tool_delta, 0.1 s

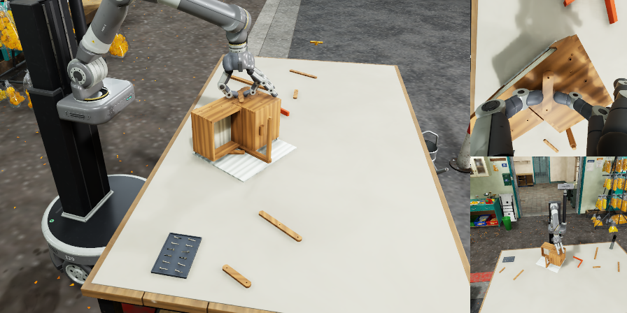R 20 669 1421, 7 100 1, 99 -7 10, 17, tips 0 -22 158, 30 120 161, 0 18 160, -30 120 161. Base. Camera 855, 0 55 84, 100 0 0

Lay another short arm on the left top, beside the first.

R500500494t500501500i500504498m500500500r500504498
